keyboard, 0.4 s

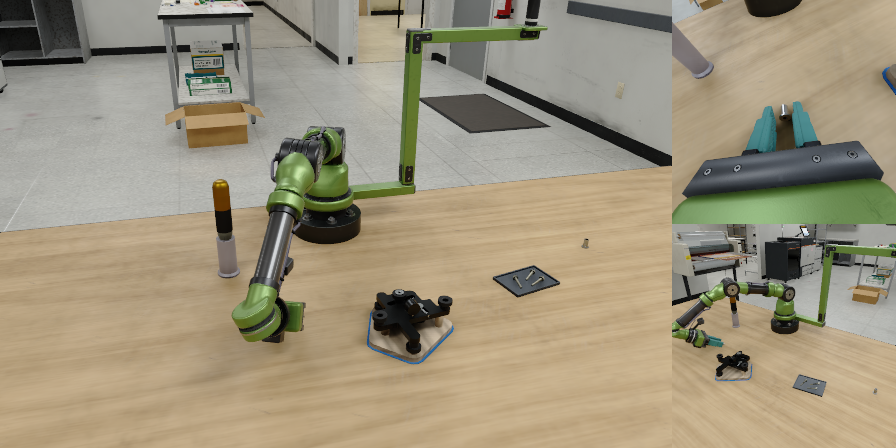R -92 626 883, 13 54 83, 99 0 -15, 26. Camera 1404, 0 45 89, 100 0 0

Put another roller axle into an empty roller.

> r2 x26
